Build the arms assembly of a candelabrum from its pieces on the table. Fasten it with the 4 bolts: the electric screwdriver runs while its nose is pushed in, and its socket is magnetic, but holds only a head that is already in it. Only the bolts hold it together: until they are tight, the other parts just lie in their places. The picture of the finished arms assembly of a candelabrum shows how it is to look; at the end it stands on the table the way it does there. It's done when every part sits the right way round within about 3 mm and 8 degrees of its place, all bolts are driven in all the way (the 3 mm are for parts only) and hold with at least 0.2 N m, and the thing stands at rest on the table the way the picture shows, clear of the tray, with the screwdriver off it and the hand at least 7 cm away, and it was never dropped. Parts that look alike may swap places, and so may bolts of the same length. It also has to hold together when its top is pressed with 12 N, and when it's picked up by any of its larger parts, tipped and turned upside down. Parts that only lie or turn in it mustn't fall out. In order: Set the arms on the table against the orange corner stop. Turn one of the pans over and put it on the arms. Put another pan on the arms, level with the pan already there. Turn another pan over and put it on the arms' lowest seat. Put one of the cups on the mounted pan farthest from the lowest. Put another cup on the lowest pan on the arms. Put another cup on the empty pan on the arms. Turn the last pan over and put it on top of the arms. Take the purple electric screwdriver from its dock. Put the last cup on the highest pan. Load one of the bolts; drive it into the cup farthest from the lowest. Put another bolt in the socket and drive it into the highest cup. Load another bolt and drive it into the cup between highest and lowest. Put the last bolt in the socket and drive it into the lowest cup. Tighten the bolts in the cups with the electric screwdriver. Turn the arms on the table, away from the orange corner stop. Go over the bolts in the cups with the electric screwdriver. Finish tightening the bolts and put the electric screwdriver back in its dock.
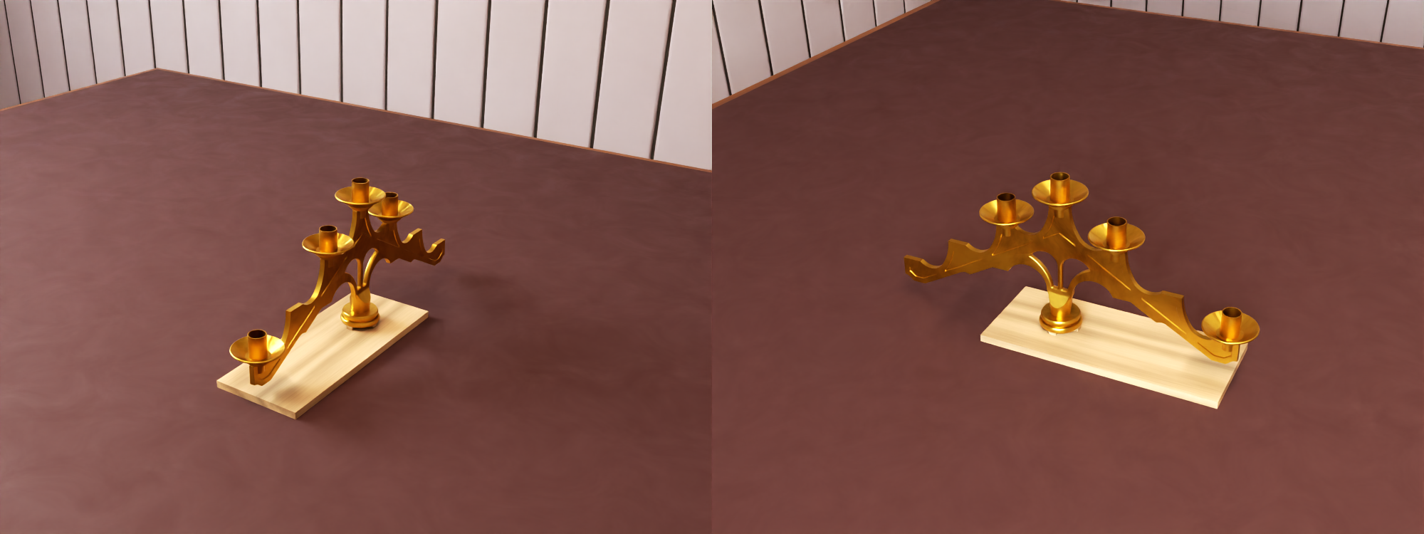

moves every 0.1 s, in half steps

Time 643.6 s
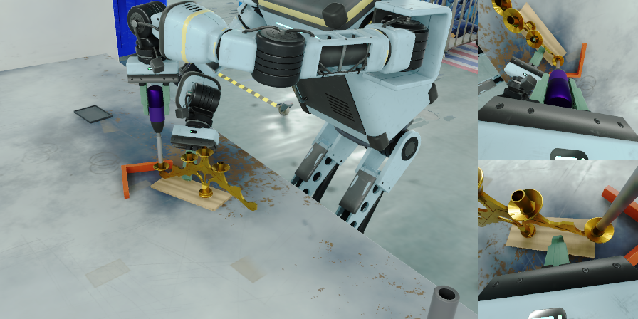C529 R468669527482571431403501526000e464646639 L451628532501600500400501495036e518582495

L499500503
L498500501
L501498497
L502498499
L501500504
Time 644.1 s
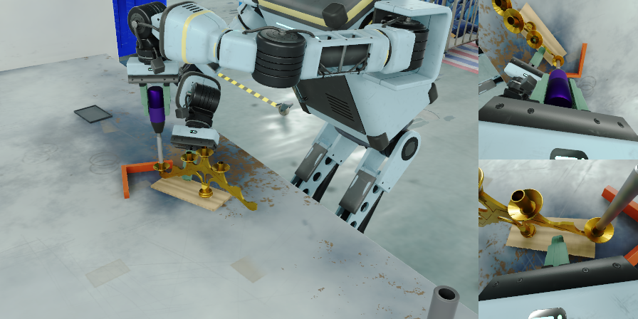C529 R468669527482571431403501526000e464646639 L451628532501600500400501495036e518582495

L499500503
L499498498
hold
L503498501
L503500501
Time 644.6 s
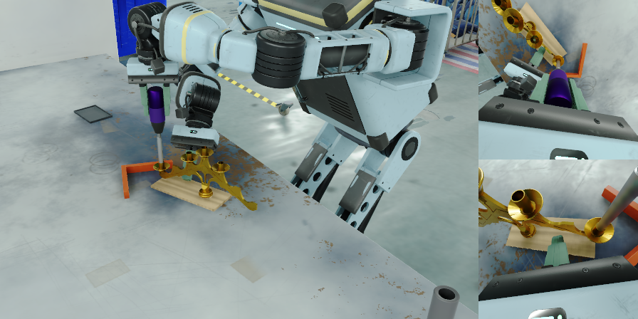C529 R468669527482571431403501526000e464646639 L451628532501600500400501495036e518582495

L500500500
hold
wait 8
L500502500
L500506500
hold
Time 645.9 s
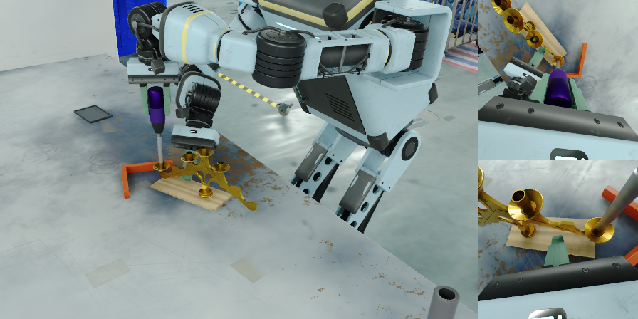C529 R468669527482571431403501526000e464646639 L451629532501600500400501495036e518582495

L500506500
L500506500
hold
L500508500
hold
hold
